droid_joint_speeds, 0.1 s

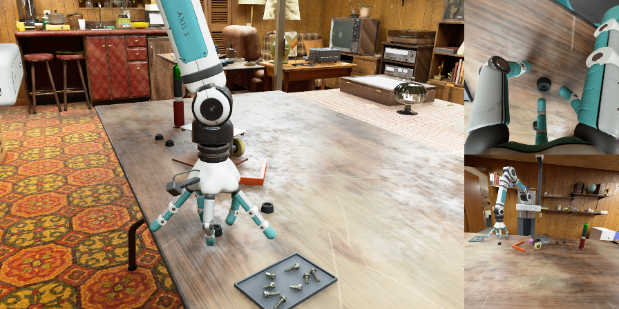R joints 25 53 110 0 18 -84, 484 -193 20, 0 0 -100, 51 86 0, 72, tips 0 -44 147, 112 -36 130, 26 35 147, -26 36 146, -113 -37 129. Torso joints 755. Base. Camera 230 -858 437, 38 86 -35, 92 -40 0

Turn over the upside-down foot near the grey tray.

[-0.02, 0.03, -0.02, 0.00, -0.01, 0.02, 0.64, 0.000, 0.038, 0.000, 0.000, 0.000, 0.000, -0.021, -0.027, 0.000, 0.021, -0.027, 0.000, 0.000, 0.000, 0.000, 0.000, 0.000, 0.000, 0.00]
